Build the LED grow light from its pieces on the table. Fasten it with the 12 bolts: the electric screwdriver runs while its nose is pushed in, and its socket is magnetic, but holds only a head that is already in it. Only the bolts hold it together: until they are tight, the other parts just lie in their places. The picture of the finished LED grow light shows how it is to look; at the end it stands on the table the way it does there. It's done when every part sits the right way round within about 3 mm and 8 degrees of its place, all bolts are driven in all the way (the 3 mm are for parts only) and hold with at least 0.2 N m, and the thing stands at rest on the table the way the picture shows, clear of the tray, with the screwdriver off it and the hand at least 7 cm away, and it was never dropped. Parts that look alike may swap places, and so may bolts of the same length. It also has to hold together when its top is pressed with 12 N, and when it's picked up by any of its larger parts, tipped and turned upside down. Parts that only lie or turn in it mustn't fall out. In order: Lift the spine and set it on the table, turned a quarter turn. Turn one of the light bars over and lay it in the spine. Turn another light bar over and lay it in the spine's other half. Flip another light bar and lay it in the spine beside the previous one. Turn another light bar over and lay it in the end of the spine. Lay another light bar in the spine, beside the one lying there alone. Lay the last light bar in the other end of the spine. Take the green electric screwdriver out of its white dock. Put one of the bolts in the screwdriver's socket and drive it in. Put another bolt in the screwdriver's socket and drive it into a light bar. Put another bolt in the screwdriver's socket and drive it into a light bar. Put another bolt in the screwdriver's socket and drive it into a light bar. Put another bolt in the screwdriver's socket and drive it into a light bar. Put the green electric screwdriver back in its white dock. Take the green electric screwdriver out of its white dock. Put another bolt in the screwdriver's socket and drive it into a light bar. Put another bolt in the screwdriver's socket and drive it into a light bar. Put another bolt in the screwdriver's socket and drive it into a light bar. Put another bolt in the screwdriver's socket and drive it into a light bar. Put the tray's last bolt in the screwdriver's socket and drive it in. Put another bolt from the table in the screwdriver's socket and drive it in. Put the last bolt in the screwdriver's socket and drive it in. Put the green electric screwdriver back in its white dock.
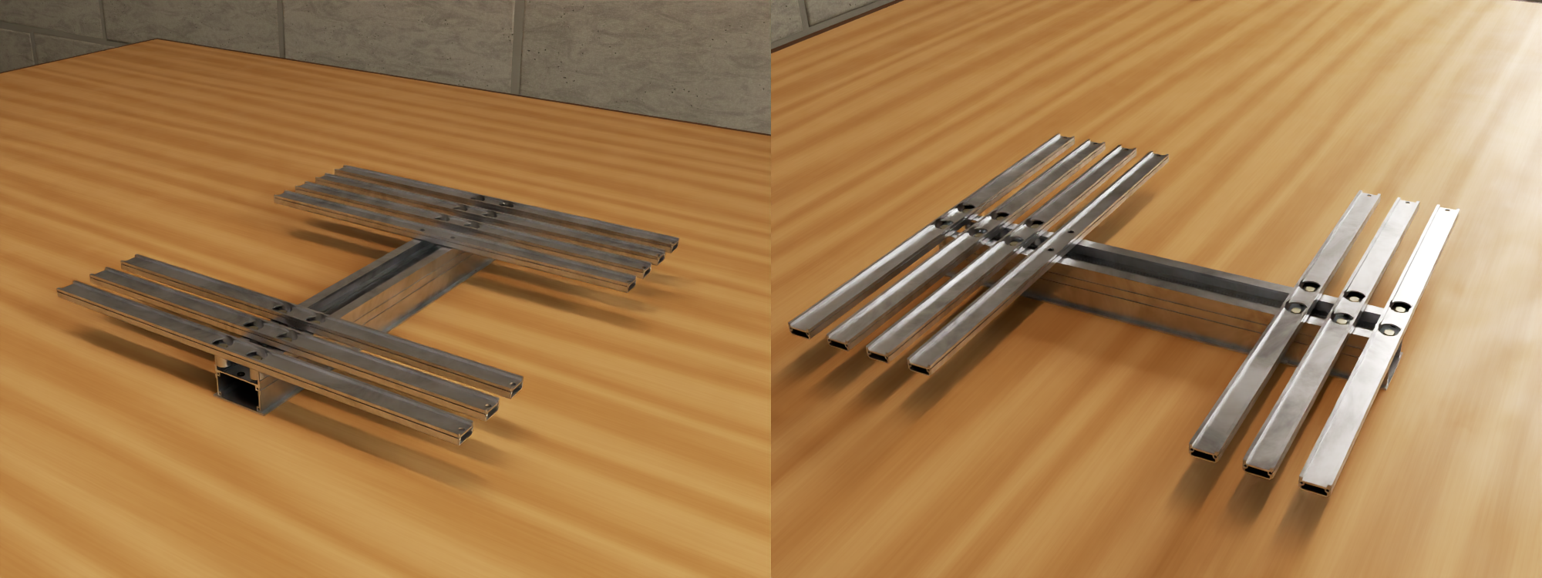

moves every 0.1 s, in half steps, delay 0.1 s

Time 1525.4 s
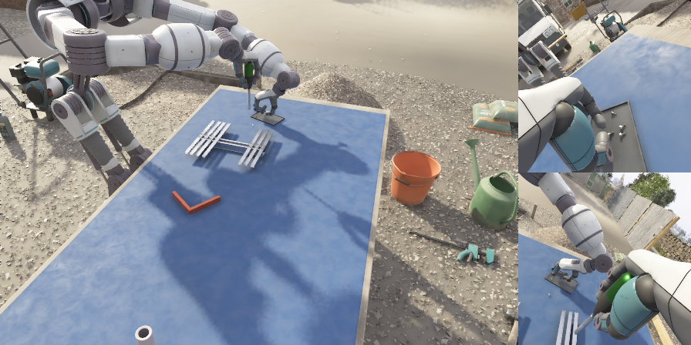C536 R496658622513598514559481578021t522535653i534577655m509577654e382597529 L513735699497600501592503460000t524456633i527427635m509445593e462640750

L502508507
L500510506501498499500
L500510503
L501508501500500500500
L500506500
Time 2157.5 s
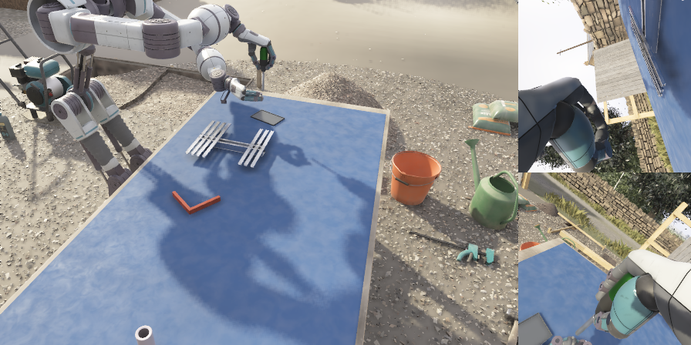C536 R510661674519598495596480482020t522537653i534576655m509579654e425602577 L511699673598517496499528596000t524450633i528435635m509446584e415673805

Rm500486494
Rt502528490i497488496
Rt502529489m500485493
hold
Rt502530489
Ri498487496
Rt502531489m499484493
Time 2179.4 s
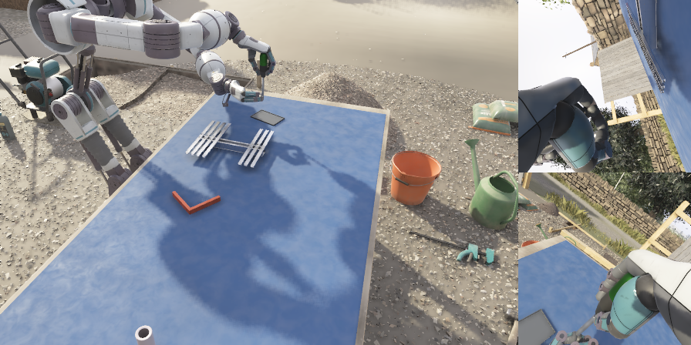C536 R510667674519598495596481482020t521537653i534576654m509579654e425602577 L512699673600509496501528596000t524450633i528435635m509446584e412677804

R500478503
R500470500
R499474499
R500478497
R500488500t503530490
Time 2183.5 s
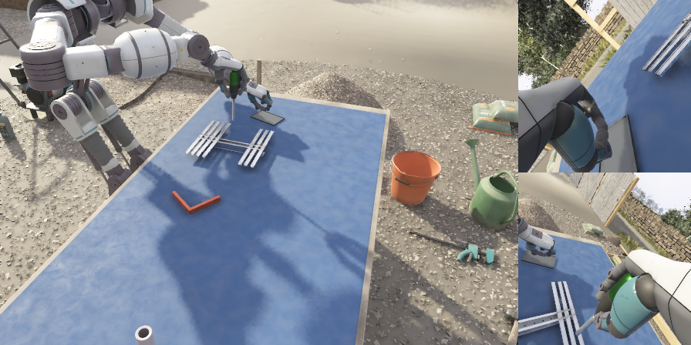C536 R479657593516598508584482552020t522537653i534576654m509579654e352603515 L515727694524597509409519537000t524450633i528435635m509446584e417677799

R488504472503494497500 L508538527480478536500
R495500487 L508530518485482525500
L505526513491488516500
R500498500 L500526506
L502520504
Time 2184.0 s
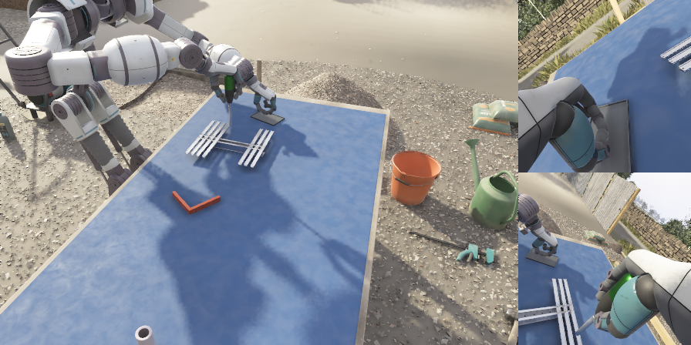C536 R478658589518598510582480554020t522537653i534576654m509579654e349605513 L515735698504600499403504524000t524450633i528435635m509446584e417678797

L501516501500500500500
L501512501
L501510501
hold
hold
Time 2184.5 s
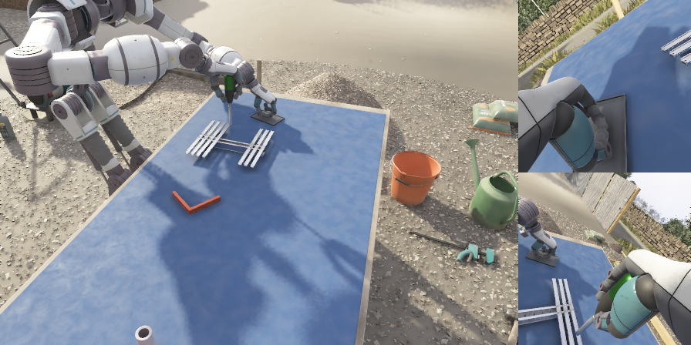C536 R478658589517598510582480554020t522537653i534576654m509579654e349605513 L515738698503600499403503523000t524450633i528435635m509446584e417680797

hold
L500500500
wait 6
Ri498489497
L499502499
L499504499
L499504501
L499504501
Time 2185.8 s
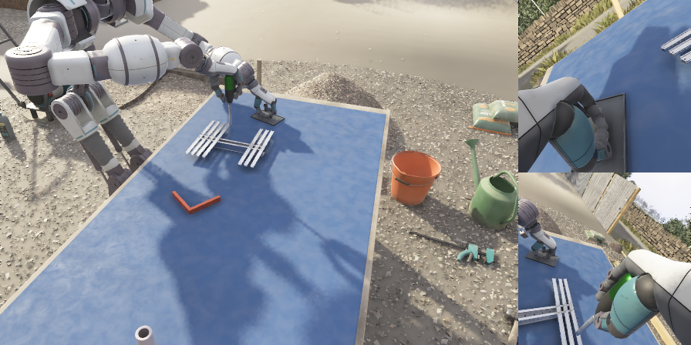C536 R478658589517598510582480554020t522537653i534576655m509579654e349605513 L515739698503600499403503523000t524450633i528435635m509446584e417680797

Rt502528490m499485493 L500504500
L500504500
Ri498490497 L500498500
hold
hold
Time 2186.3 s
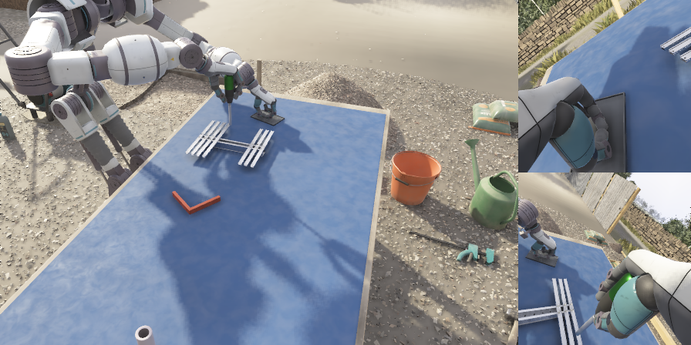C536 R478658589517598510582480554020t522537653i534576655m509579654e349605513 L515739698503600499403503524000t524450633i528435635m509446584e416680797

hold
L500500500
hold
hold
hold
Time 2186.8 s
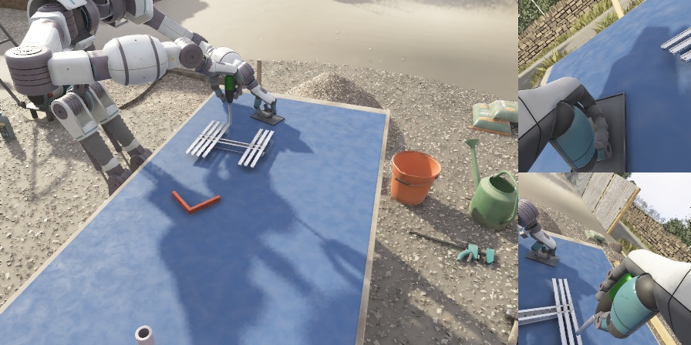C536 R478658589517598510582480554020t522537653i534576655m509579654e349605513 L515739698503600499403503523000t524450633i528435635m509446584e416680797

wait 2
Lt501498499i500501500
Lt500500499i500501500
Lt500501500i500499500
Lt500501500
Lt500501500i500498500
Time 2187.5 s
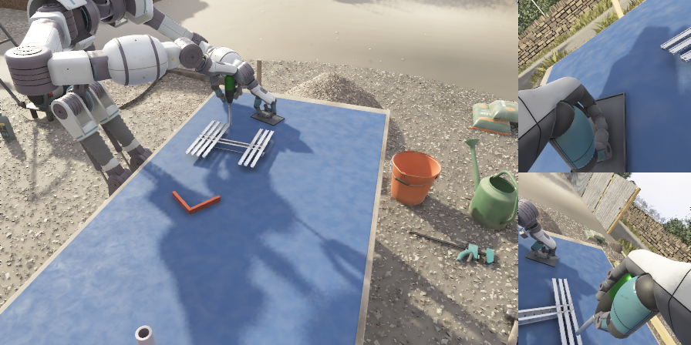C536 R478658589517598510582480554020t522537653i534576655m509579654e349605513 L515739698503600499403503523000t523451633i528435635m509446584e416680797

Lt500503500i499496500m500500501
Lt500506500i499493500m500501504
Lt500504500m500502505
Ri498489496 Lt501502500m500501504
Lm500500503
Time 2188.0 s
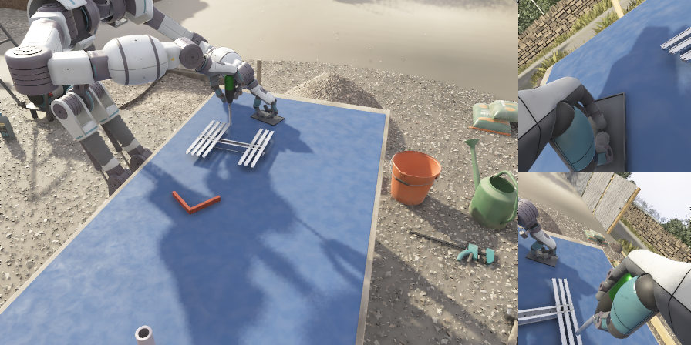C536 R478658589517598510582480554020t522537653i534576654m509579654e349605513 L515739698503600499403503523000t524456633i527428635m509447590e416680797

Rt501528490 Lm500499502
Lm500499502
Rt502529490 Lm500499502
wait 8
L500498500
L500496500
L500494500
Rt501529490 L500492503
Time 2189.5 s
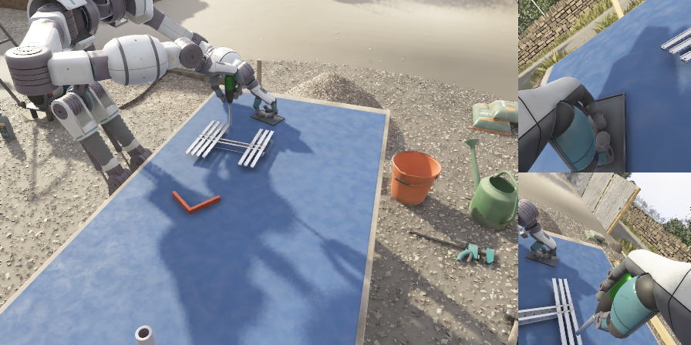C536 R478658589517598510582480554020t521537653i534576654m509579654e349605513 L515739698503600499403504524000t524456633i527427635m509446592e417680797

L500488506
L502484510
L503482514
L505482518
L503486520
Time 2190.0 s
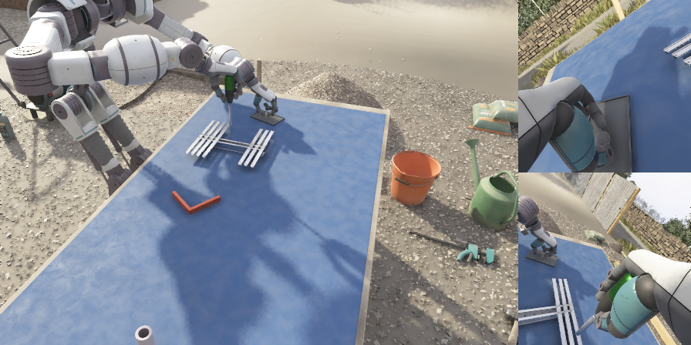C536 R478658589517598510582480554020t521537653i534576654m509579654e349605513 L516735701503600499403504523000t524456633i527427635m509446592e417678799

L503488517
L502492513
L502494507
hold
hold
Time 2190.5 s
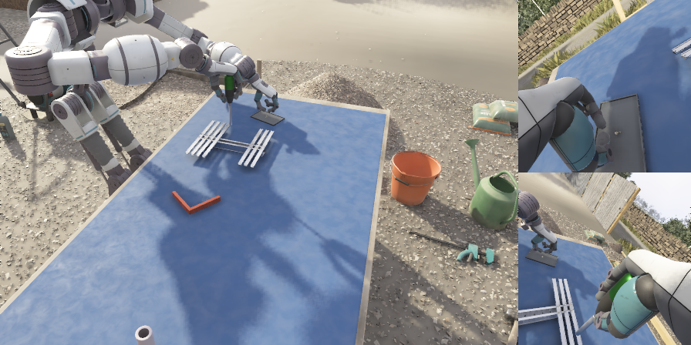C536 R478658589517598510582480554020t521537653i534576654m509579654e349605513 L517733704503600499403503523000t524456633i527427635m509446592e416676801

hold
hold
Rt502529490
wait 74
Ri498488496
hold
hold
hold
hold
hold
hold
Ri497489496
hold
hold
Ri498488496
Rt502530489m500484493
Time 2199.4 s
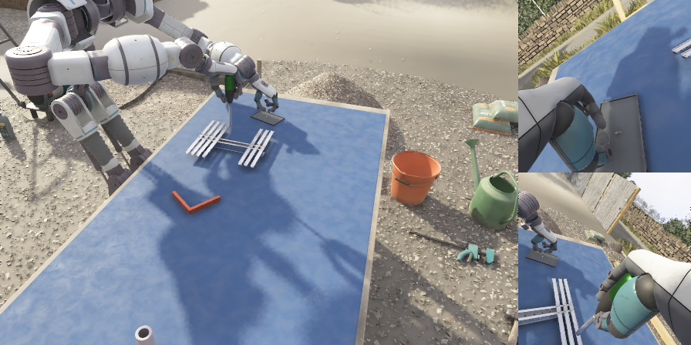C536 R478658589517598510582480554020t521537653i533576654m508579654e349605513 L517733704503600499403503523000t524456633i527427635m509446592e416676801

hold
hold
hold
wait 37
L500500500500502500500
L500502497500506500500
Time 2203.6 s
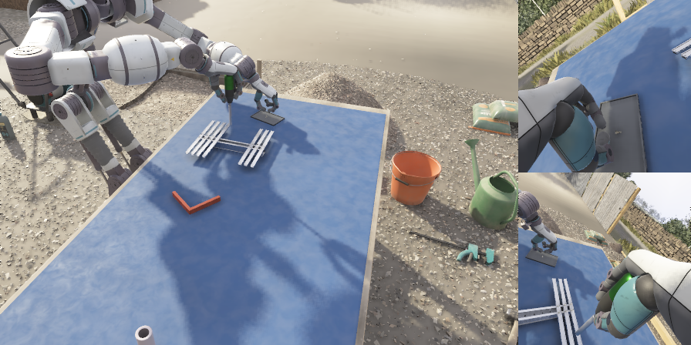C536 R478658589517598510582480554020t521537653i534576654m509579654e349605513 L517733704503600499403503524000t524456633i527427635m509446592e416676801

L500506494500510500500
L497508492500514500500
L497508492500514500500
L497506492500514500500
L498506490500514500500
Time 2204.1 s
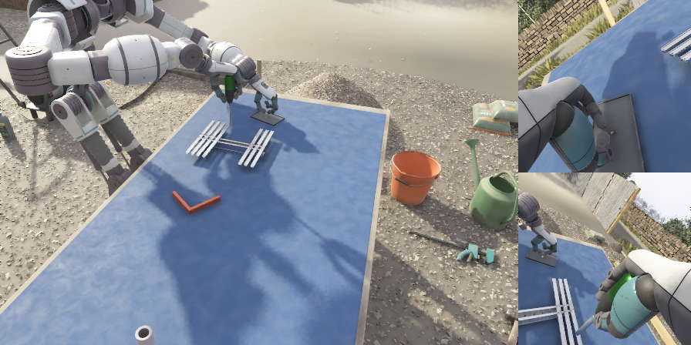C536 R478658589517598510582480554020t521537653i534576654m509579654e349605513 L516735701503600499407503535000t524456633i527427635m509446592e417675801

L498508490500516500500
L498508490500514500500
L498508493499512501500
L498508493497510500500
L498510496499508499500
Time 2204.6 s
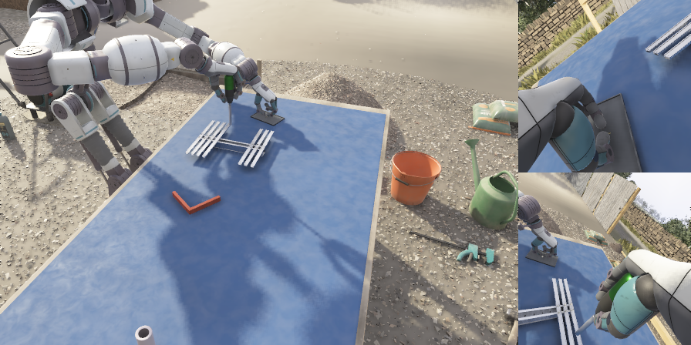C536 R478658589517598510582480554020t521537653i534576654m509579654e349605513 L516737699503600498411503546000t524456633i527427635m509446592e418674801

L500510497500504500500
L500508500
L500506500
hold
L500502500
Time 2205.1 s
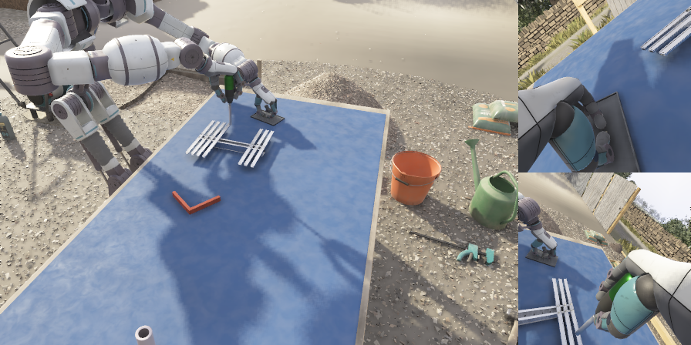C536 R478658589517598510582480554020t521537653i534576654m509579654e349605513 L516739699503600498411503546000t524456633i527427635m509446592e418674801

L500502500
L499504501
Rt503529489 L497504500
L500504500
L500506500
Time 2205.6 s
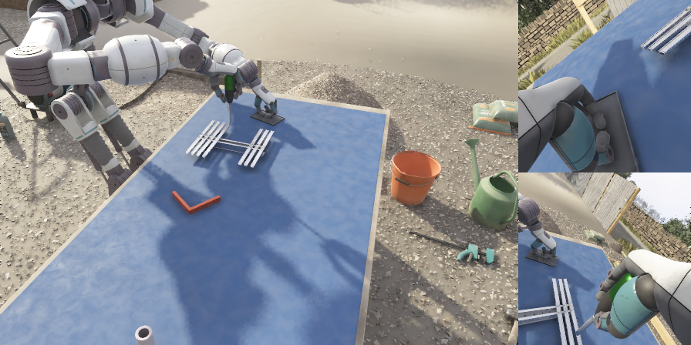C536 R478657589517598510582480554020t522537653i534576654m509579654e349605513 L515739699503600498411503546000t524456633i527428635m509446592e418675801

Rt502531489 L500500500
Li500499501
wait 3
Li499499501
hold
hold
Rt502530489
hold
hold
L500502500
Lt500496500i501503500
Lt500495500i501505500
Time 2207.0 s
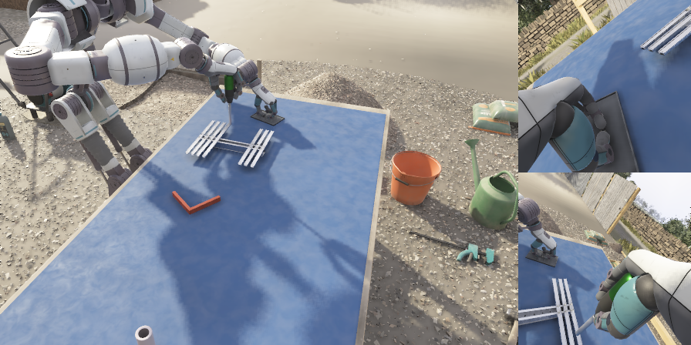C536 R478658589517598510582480554020t522537653i534576654m509579654e349605513 L515739699503600498411503546000t524455633i527428635m509446592e418675801

hold
L500502500t500496500i500504500
Lt500501500i499500500
Lt500499499i500501500m500500498
Li500501500m500500497
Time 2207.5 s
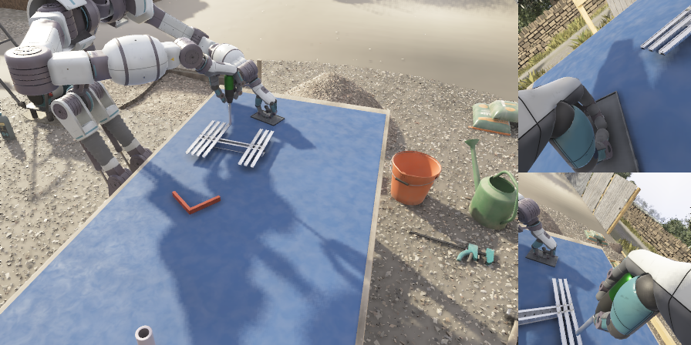C536 R478658589517598510582480554020t522537653i534576654m509579654e349605513 L516739699503600498411503546000t524451633i528433635m509446592e418675801

Lm500500496
Li500501500m500500496
hold
Lm500500498
L500496500
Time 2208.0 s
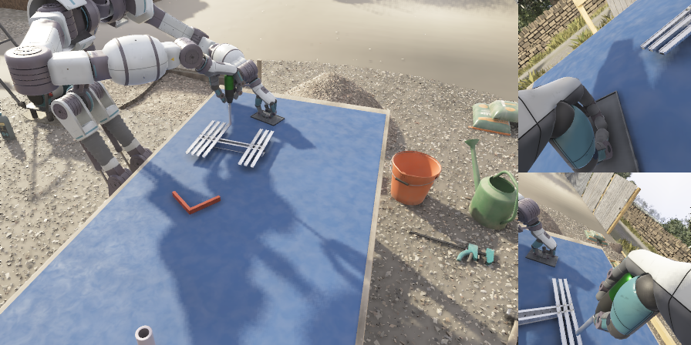C536 R478658589517598510582480554020t522537653i534576654m509579654e349605513 L516739699503600498411503546000t524451633i528433635m509446587e418675801

hold
L500502500
hold
hold
L500496500
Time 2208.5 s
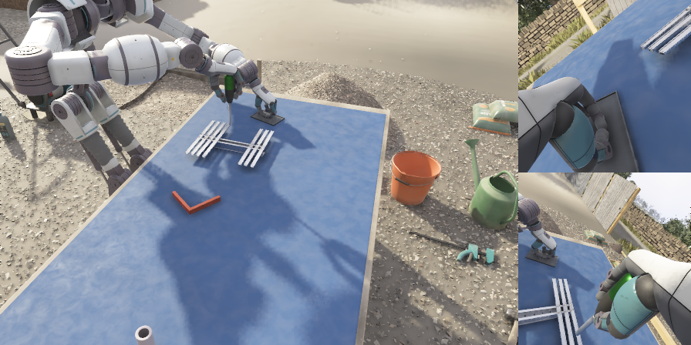C536 R478658589517598510582480554020t522537653i534576654m509579654e349605513 L516739699503600498411503546000t524451633i528433635m509446586e418675801

L500502500
Lt500500499i500499500m500500501
Lt500502500i500497500m500500503
Lt500505501i499494501
Lt500505501m500500503
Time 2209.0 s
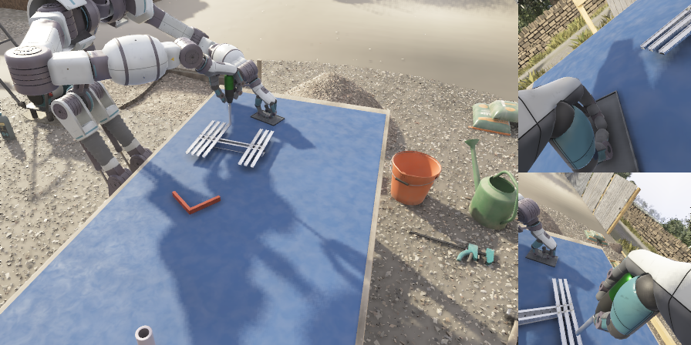C536 R478658589517598510582480554020t522537653i534576654m509579654e349605513 L516739699503600498411503546000t524453633i528431634m509446589e418675801

Lt500505501i499495501m500500503
hold
Lm500500502
Lt500502501i500498502
hold
hold
Li499498501
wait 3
Lt499500500
hold
hold
Lt500499500
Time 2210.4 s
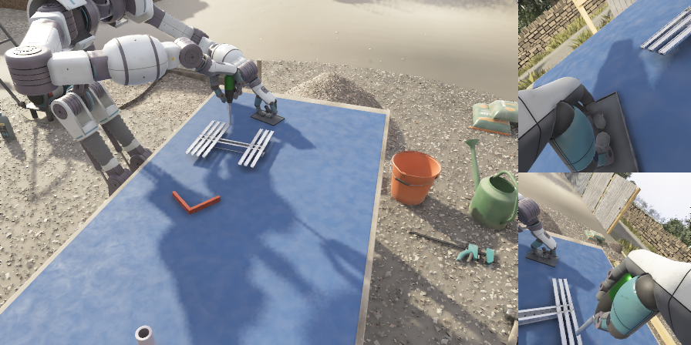C536 R478658589517598510582480554020t522537653i534576654m509579654e349605513 L515739699503600498411503546000t524457633i527427635m509446592e418675801

L500500500
L500498500
L500494500
L501490501i499500501
L503486506i500501500
L506482511
L508482515i500501499
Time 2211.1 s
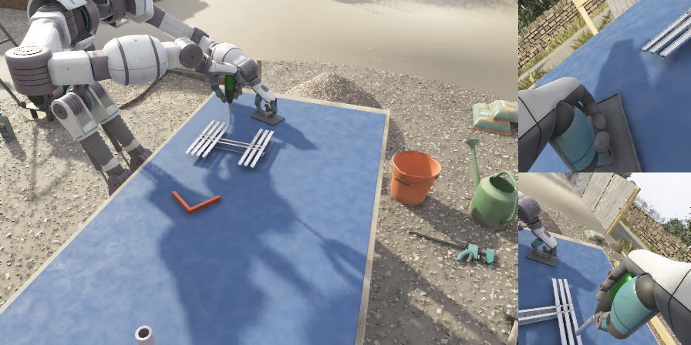C536 R478658589517598510582480554020t522537653i534576654m509579654e349605513 L516737700503600498411503546000t524456633i527426636m509446592e418673802

L508484518
L508486518
L508488515
L505492510
hold
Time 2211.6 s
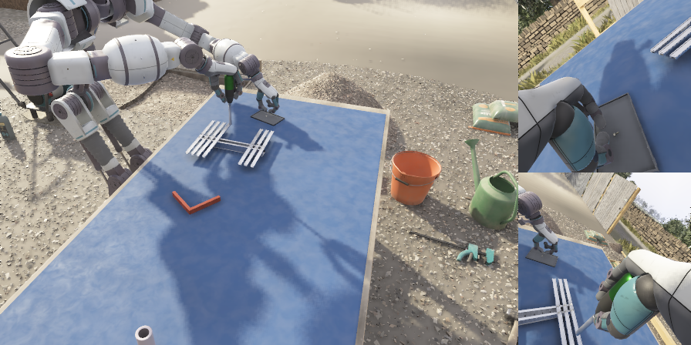C536 R478658589517598510582480554020t522537653i534576654m509579654e349605513 L518733704503600498411503546000t524456633i527427636m509446592e418671804

L500500503
hold
hold
L500500500
hold
hold
Ri498489497
hold
hold
Ri498489496
Rt502529490
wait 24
L499502499500498500500
L497504494500496500500
L494506492500494500500
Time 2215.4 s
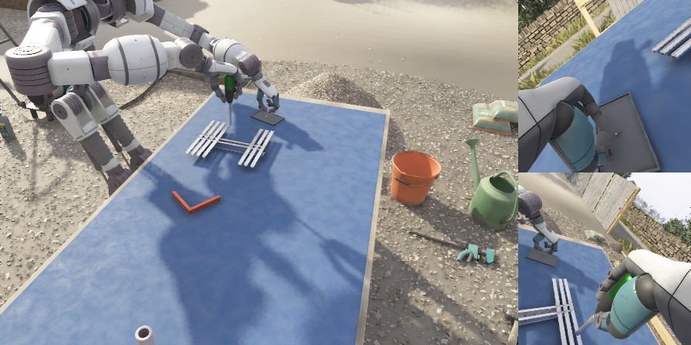C536 R478658589517598510582480554020t522537653i534576654m509579654e349605513 L518733704503600498411503546000t524456633i527427636m509446592e418671804

L495506490500494500500
L497508492501494499500
L497508492501494499500
L494508492500494500500
L494506492499494499500
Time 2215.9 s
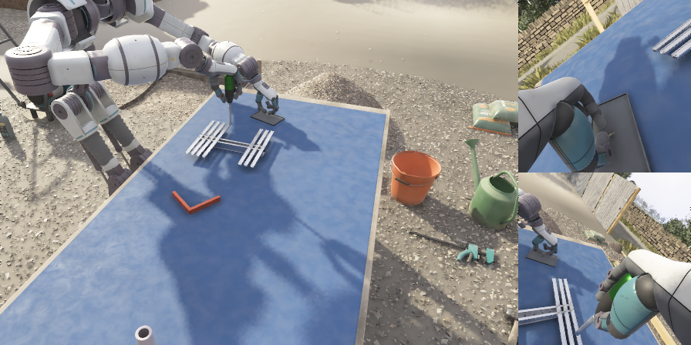C536 R478658589517598510582480554020t522537653i534576654m509579654e349605513 L517736701503600499409503540000t524456633i527427636m509446592e417674802

L496508493499494499500
L497510494500496500500
L498510496
L499510499
L499508501
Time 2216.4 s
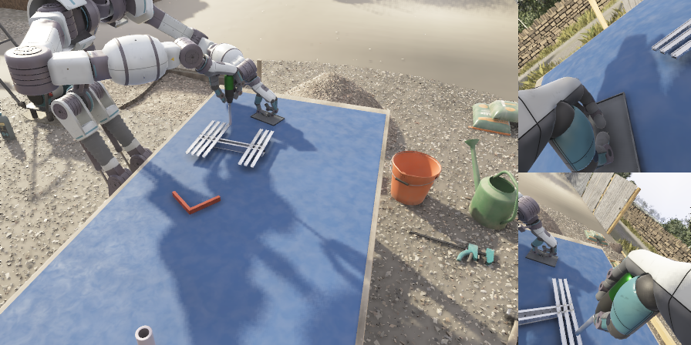C536 R478658589517598510582480554020t522537653i534576654m509579654e349605513 L516738700503600499407503538000t524456633i527427636m509446592e417676800

L499506501
L500502500
L500504500
hold
Rm498484493 L500504500
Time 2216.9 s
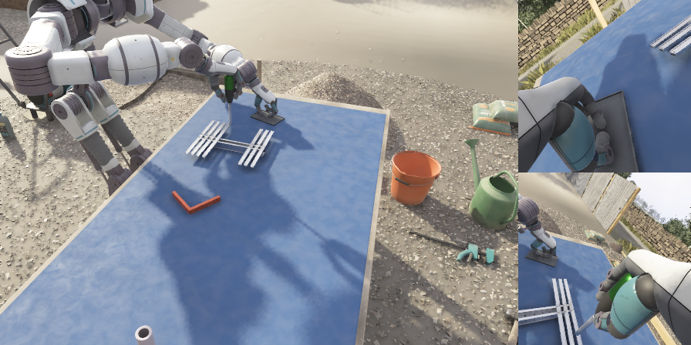C536 R478658589517598510582480554020t522537653i534576654m509579654e349605513 L516739700503600499407503538000t524456633i527427636m509446592e416677800

hold
Rm499484493 L500504500
Rt502530490 L500506500
L500500500
hold
hold
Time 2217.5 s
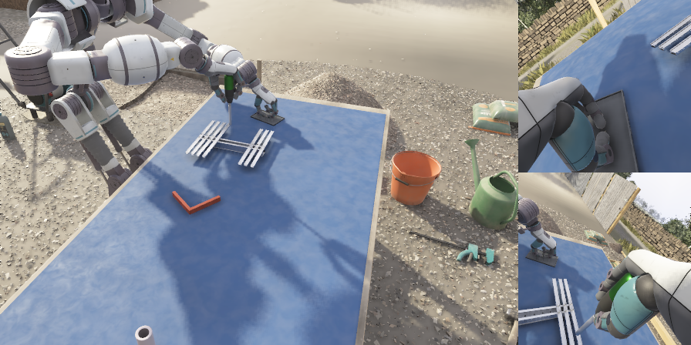C536 R478658589517598510582480554020t522537653i534576654m508579654e349605513 L516739700503600499407503538000t524456633i527427635m509446592e416677800

Rt502530489
hold
Li500500501
hold
hold
Rt501529490
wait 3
Ri498490497 L500502500t500499500i500501500
Lt500496500i500505500
Rt501528490 Lt500495500
Lt500496500i500505500
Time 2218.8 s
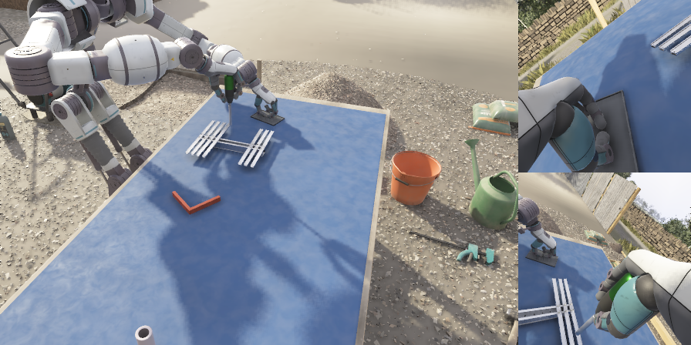C536 R478658589517598510582480554020t522537653i534576654m508579654e349605513 L516739700503600499407504538000t524454633i527431635m509446592e416677800

Lt500496500i500504500
Lt501500500i500501500
Lt500499499i500502499m500500498
Lm500500496
L500502500t500498499
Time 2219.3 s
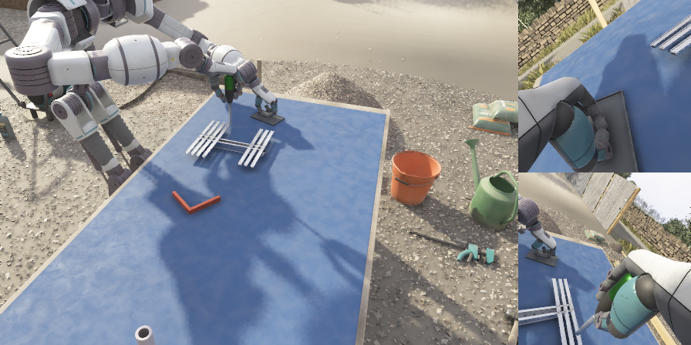C536 R478658589517598510582480554020t522537653i534576654m508579654e349605513 L516739700503600499407503538000t524451633i528434635m509446590e416677800

Lm500500497
Lm500500497
hold
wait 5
Rm500485493 Lt501498499i501502499
Lm500500499
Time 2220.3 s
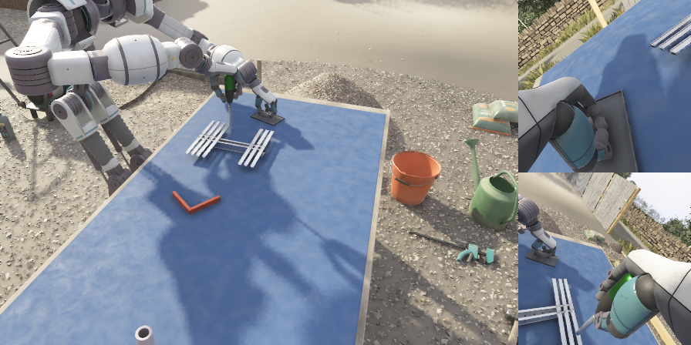C536 R478658589517598510582480554020t522537653i534576654m508579654e349605513 L516739700503600499407503538000t524450633i528434635m509446586e416677800

Lm500500498
L500500500i500503499
L500498500
L500496500
L499492501
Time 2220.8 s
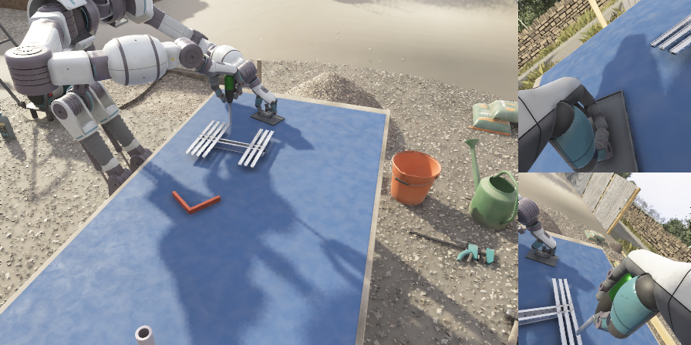C536 R478658589517598510582480554020t522537653i534576654m509579654e349605513 L516739700503600499407503538000t524451633i528435635m509446584e417677800

L500490500
L500490500
L500490500
L500490500
L500492500
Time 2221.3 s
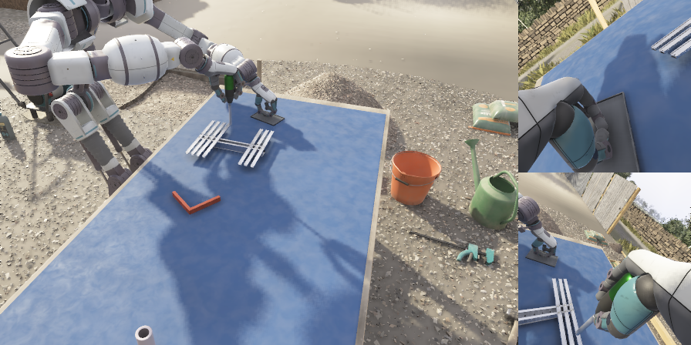C536 R478658589517598510582480554020t522537653i534576654m509579654e349605513 L516737700503600499407504538000t524451633i528435635m509446584e417676800

hold
hold
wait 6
L499502501
L499506501
L500510500
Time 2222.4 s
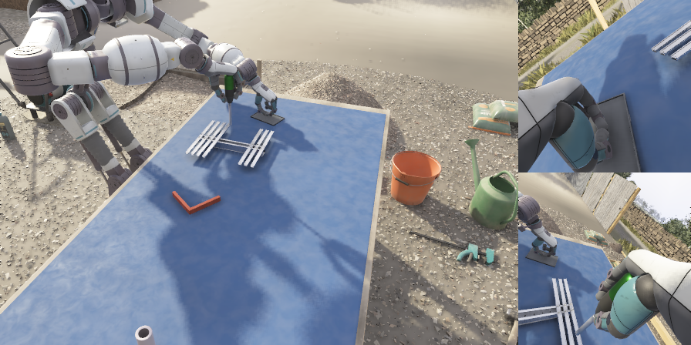C536 R478658589517598510582480554020t522537653i534576654m509579654e349605513 L516737700503600499407503538000t524451633i528435635m509446584e417676800

L500510500
L500510500
L500508500
hold
hold
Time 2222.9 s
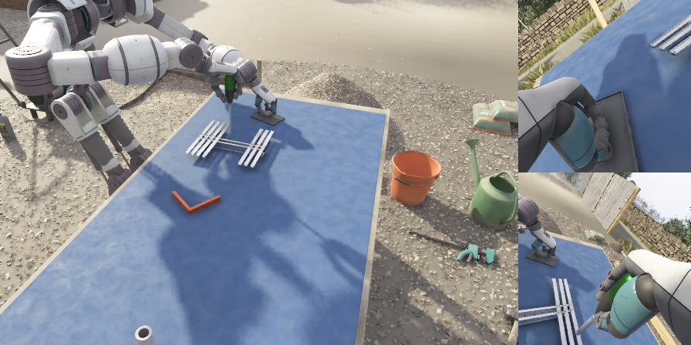C536 R478658589517598510582480554020t522537653i534576654m509579654e349605513 L516739700503600499407503538000t524451633i528435635m509446584e416677800

hold
Rt500528490
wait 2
Rt501528490m499484493
hold
Lt500499499i500501499
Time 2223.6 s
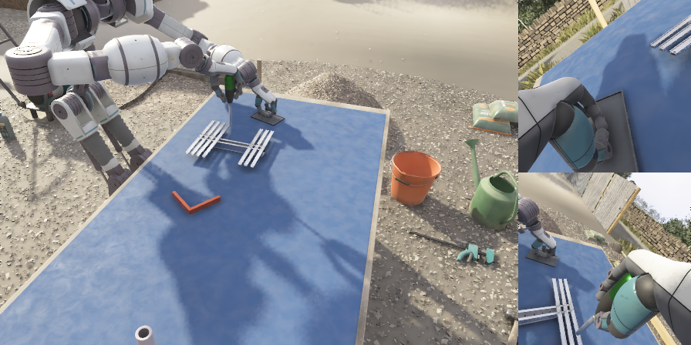C536 R478658589517598510582480554020t521537653i534576654m509579654e349605513 L516739700503600499407503538000t524451633i528435635m509446584e416677800

Lt500499500i500501500
Lt500501500i500499500
hold
Lt500502500i500498500
Lt500503500i499496500m500500502
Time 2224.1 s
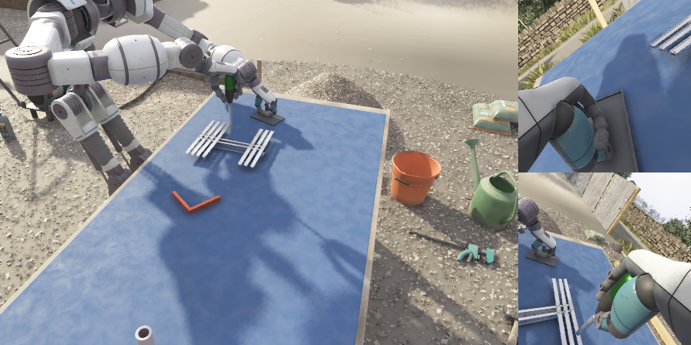C536 R478658589517598510582480554020t521537653i534576654m509579654e349605513 L516739700503600499407503538000t524452633i528434635m509446584e416677800

Lt500505500i499494500m500500505
Lt500503500i499495500m500500506
Lm500501504
Lm500500503
Ri498489496 Lm500499502
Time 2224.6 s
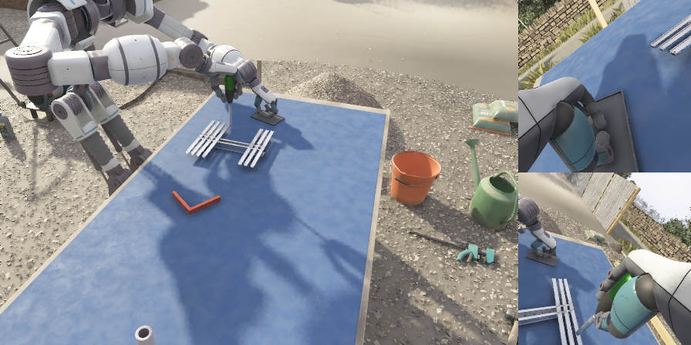C536 R478658589517598510582480554020t521537653i534576654m509579654e349605513 L516739700503600499407503538000t524456633i527427635m509446592e416677800

hold
Lm500500501
Rt502529490
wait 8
L500498500
L500494500
L499490501
L500488503
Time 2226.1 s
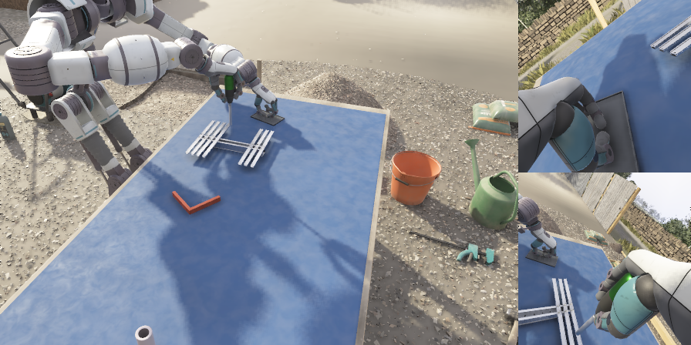C536 R478658589517598510582480554020t521537653i534576654m509579654e349605513 L516738700503600499407504538000t524456633i527427635m509446593e416677800

L502486507
L506484511
L506484517
L508486518
L506488517
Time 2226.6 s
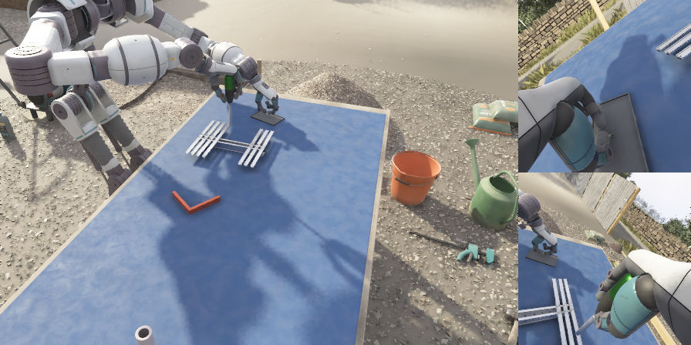C536 R478658589517598510582480554020t521537653i534576654m509579654e349605513 L518734704503600499407504538000t524456633i527427635m509446593e417674802

L505492513
L502494510
hold
hold
L500500500
